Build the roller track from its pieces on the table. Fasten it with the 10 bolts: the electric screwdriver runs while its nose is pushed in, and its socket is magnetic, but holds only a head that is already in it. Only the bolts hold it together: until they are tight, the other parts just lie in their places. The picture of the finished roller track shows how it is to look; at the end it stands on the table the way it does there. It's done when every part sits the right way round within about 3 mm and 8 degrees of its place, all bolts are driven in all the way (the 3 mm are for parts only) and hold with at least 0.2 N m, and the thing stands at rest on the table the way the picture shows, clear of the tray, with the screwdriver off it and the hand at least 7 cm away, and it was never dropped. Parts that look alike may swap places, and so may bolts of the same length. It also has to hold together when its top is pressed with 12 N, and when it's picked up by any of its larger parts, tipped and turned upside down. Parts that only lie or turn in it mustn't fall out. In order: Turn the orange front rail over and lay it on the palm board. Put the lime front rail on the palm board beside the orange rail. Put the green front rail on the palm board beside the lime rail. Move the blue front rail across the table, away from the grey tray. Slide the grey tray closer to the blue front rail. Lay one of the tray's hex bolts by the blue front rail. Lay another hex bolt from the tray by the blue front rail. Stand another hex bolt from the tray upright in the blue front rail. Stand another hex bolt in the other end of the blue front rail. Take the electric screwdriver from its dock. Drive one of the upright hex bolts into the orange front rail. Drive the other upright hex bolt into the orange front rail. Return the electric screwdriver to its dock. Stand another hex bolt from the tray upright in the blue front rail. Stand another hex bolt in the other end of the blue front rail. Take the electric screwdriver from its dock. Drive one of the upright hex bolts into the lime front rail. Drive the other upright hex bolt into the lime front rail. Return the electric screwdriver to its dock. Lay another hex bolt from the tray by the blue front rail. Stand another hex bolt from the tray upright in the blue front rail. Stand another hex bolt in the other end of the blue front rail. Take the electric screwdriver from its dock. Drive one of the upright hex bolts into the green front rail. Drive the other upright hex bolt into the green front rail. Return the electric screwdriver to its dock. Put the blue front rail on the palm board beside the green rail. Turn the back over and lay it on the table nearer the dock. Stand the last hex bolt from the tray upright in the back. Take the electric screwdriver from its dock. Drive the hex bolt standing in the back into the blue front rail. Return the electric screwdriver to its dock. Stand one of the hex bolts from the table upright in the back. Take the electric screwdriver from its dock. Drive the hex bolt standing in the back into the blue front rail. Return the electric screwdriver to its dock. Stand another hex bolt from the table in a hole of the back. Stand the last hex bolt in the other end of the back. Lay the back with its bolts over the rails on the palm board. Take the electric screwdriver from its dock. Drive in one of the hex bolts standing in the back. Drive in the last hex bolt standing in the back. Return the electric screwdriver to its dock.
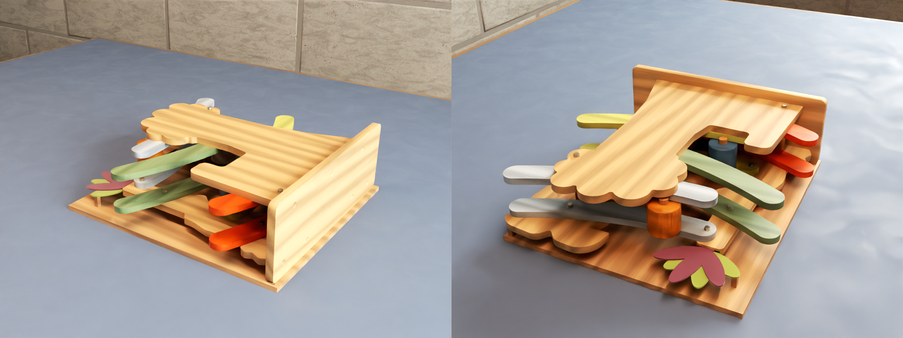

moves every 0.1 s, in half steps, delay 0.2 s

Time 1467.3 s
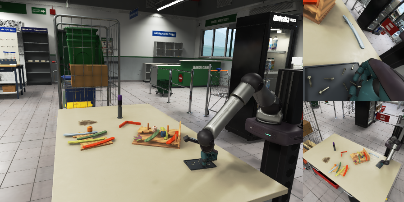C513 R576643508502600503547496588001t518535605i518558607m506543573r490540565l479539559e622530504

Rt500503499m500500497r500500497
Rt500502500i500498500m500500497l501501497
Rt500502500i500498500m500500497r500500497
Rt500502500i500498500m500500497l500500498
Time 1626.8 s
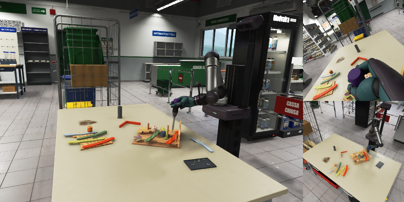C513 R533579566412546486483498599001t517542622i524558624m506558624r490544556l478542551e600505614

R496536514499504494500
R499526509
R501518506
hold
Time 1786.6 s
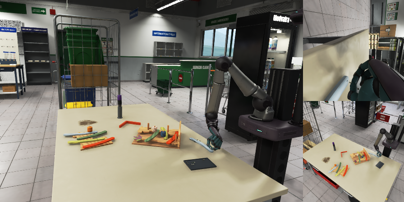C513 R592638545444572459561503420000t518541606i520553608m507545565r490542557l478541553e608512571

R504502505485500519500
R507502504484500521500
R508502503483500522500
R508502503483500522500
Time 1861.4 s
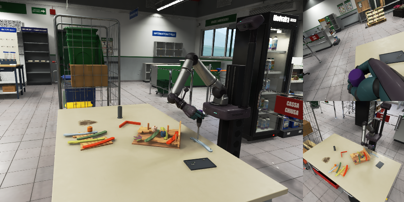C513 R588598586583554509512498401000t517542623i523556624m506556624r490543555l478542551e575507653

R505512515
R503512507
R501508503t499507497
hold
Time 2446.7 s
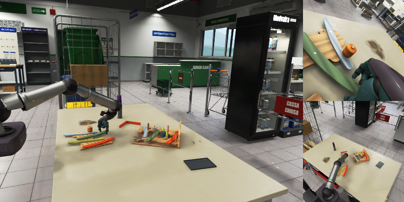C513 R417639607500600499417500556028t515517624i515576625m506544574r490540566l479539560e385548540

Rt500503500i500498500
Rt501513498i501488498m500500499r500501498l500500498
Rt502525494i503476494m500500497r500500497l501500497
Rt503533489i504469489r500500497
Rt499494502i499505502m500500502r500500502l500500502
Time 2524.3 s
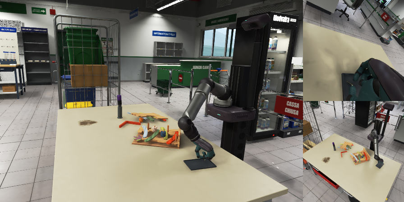C513 R577642517503600500596497473005t518533606i518561608m506544574r490540566l479539560e589546584

R501504503
R501504503
hold
Rt500502500i500498500
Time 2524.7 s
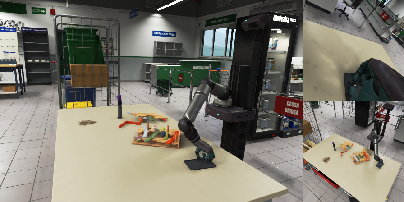C513 R578643517504600500596497472005t518533606i518561607m506544574r490540566l479539560e589547584

Rt500502499r500500499l500500499
Rt501505498i501496498m500500497r500500497l500500498
Rt501506497i501494497l501500497
Ri501495498m500500497r500500497
Rt500503499m500500497r500500497l501501497
Rt500502500i500498500m500500497
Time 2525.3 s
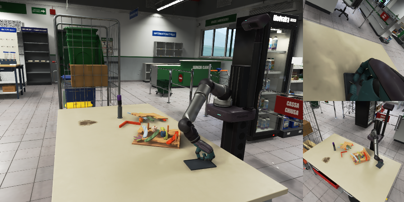C513 R578643517504600500596496472000t518538604i519557605m506544571r490540563l479539557e589547584

Ri500498500m500500497r500500497l500500498
Rt500502500i500498500m500500497r500501497l500500498
R502496504t500503500i500497500m500500497l500500498
R502494504m500500497r500501497l500501498
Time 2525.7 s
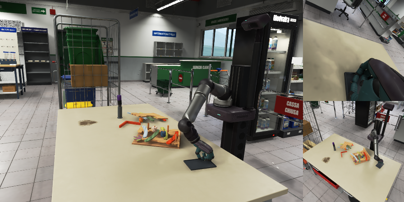C513 R578644517503600500596497472000t518540604i519554605m506544568r490540560l479540555e589547584

R501490503t500503499m500500497l500501498
R499486502t501504498i501496498m500501498r500501498
R500480500l500501499
R502478501m500501499r500501499
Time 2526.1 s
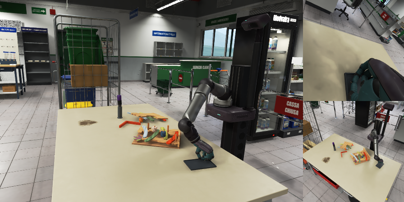C513 R578643517503600500596497472000t518541605i519554606m507544564r490541557l479541552e589546585

R502478501r500501499
R502478501
R500482500
hold
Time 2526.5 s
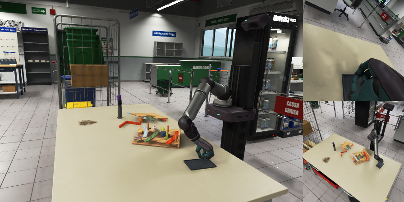C513 R578640517503600500596497472000t518541605i519554606m506545563r490543556l478542551e589544585

R502494501
hold
hold
hold
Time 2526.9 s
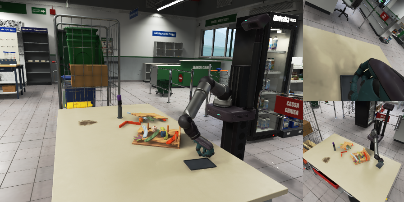C513 R577638517503600500596497472000t518541605i519554606m507545563r490543556l478542551e589543585

R501498503
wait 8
Rt500504499
R499496504499500502500t500503499
R498494506499500504500i500497499
R494492506502502508500t500502499
R491490506503504514500
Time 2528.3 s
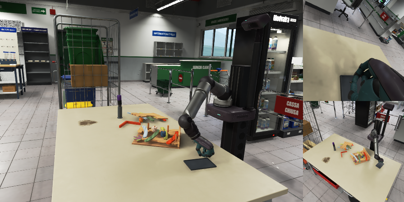C513 R577638517503600500596497472000t518541605i519554607m507545563r490543556l478542551e589543585

R486486507505506518500m500500501r499500500
R481486511506506520500i500498498r500500501
R477488513505506522500l500500501
R474490514505508522500i500498499m500500501r500500501
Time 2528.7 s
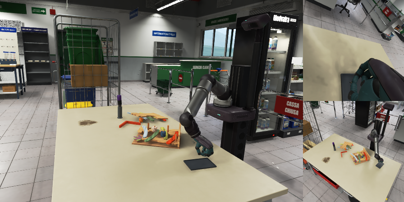C513 R576636518497600502595504470000t518541605i519554607m507545563r490543556l478542551e591539585

R468490515503508524500
R463490516503508524500
R459492519503510524500m500500501
R459492519503510524500
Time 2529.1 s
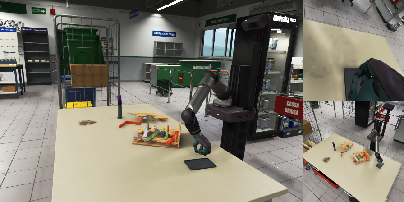C513 R570635520482598506592519466000t518541605i519554607m507545564r490543557l478542552e595533586

R457494522505510522500
R457492522503508521500e518486498
R452492521502508523500r500500501l501499501
R452490521502510523500t500502500
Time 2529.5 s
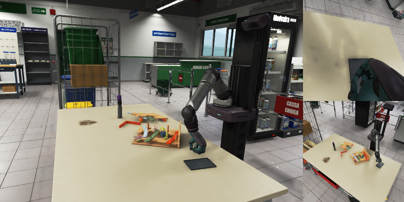C513 R562634523469595510586532461000t518541605i519554607m507545565r490543557l478542552e597529586

R448490521502510523500
R445492521502510523500
R445496526502508523500i501497498
R445496529500508522500
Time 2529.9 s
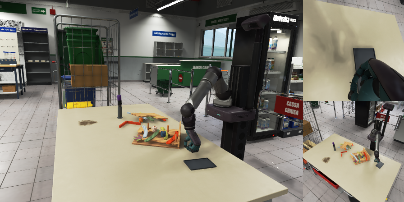C513 R553632527458590513579543457000t518541606i519554607m507545565r490542558l479541553e600527586

R444492530500508522500
R445490529499508523500
R442488529499508523500
R442490529499508523500
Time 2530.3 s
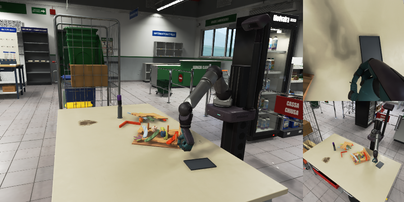C513 R542632532447584516571553454000t518541606i519554607m507545565r490542558l479541553e600526587

R442490534500508522500
R441492535500508522500
R441490535500508522500
R440490537499506523500
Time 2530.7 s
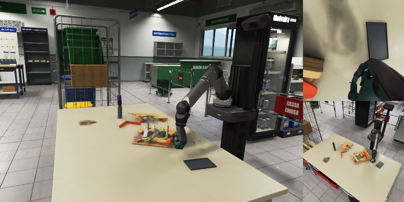C513 R533630536439577518562561451000t518541606i519554607m507545565r490542558l479541553e601525587

R439488539497506522500e501498498
R436486542497506522500
R435486544497506522500
R434486543497506522500t501502499
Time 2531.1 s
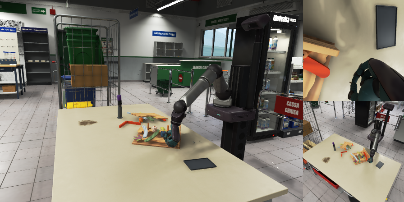C513 R522628542430568521551568448000t518541606i519554607m507545565r490542558l479541553e601524588

R436484542497506522500
R438484540498506521500
R439484541498506521500
R438484543496504521500
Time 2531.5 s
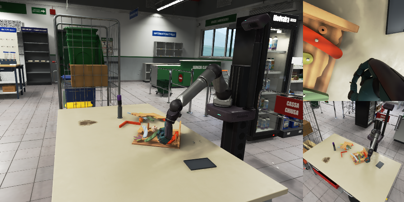C513 R509625550422558523538574445000t518541606i519554607m507545565r490542558l479541553e599524588

R438482548496504521500t500502499
R438480550496504521500
R438480550497504519500
R439482549497504519500
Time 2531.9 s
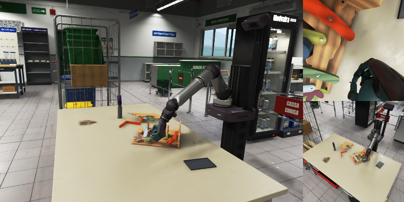C513 R499623557417550525529577443000t518541606i519554607m507545565r490542558l479541553e597524590

R439482549497502519500
R439482546497502519500
R438480548497502519500
R438478548496502521500
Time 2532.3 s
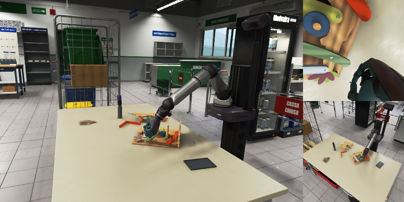C513 R487619566412539526517579441000t518541606i519554607m507545565r490542558l479541553e593524593

R441476550496502521500
R444476552497502519500
R448476554495500518500
R447476556495500518500
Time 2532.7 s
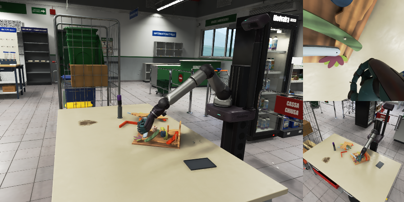C513 R476615574408529527507579439000t518541606i519554607m507545565r490542558l479541553e588525596

R448474557495500518500
R451474556495500518500
R453472557495498518500
R453474557496498517500
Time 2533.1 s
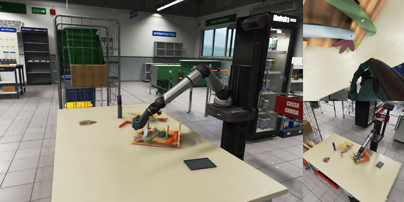C513 R467611583405519526498578437000t518541606i519554607m507545565r490542558l479541553e583524602

R452474562496498517500
R454476563496496517500e460496567
R454474566496496517500
R456472567496496517500
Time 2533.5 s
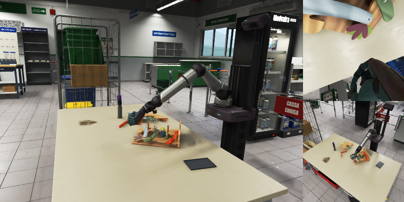C513 R460607592404511525492576436000t518541606i519554607m507545565r490542558l479541553e579524609

R462470566496496517500e464496584
R469470566495494516500
R474472572495494516500
R479474575496492514500
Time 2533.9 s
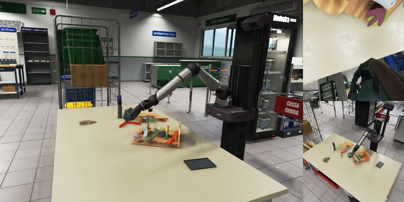C513 R451602604403501523486573434000t518541606i519554607m507545565r490542558l479541553e571522626

R484476576494492513500
R485476574495490511500
R488480573495490508500
R493482572496488507500
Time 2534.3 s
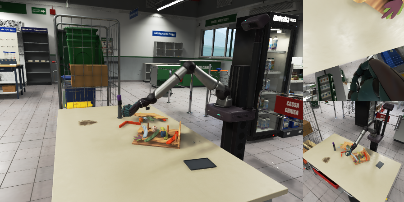C513 R447597616402494519483570431000t518541606i519554607m507545565r490542558l479541553e568521642

R502488570497488505500
R509490566495488504500
R517494561496490502500
R524498559496490499500i500497499
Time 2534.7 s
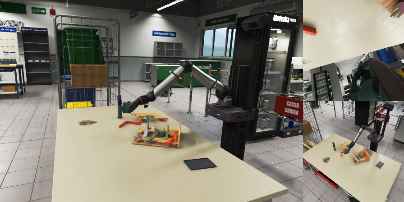C513 R446595628401491513484568428000t518541606i519554607m507545565r490542558l479541553e567522659

R530500556497490498500
R535504556496490495500
R539504554497490493500
R542504549496490492500
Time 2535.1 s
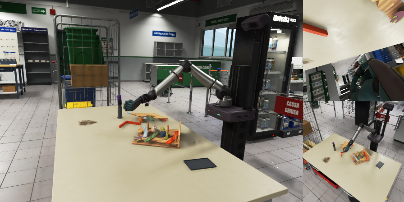C513 R450595638401491507489566426000t518541606i519554607m507545565r490542558l479541553e571521672

R544504546497490491500
R542506542497492491500e526492548
R541510539497494491500
R540512538497494491500
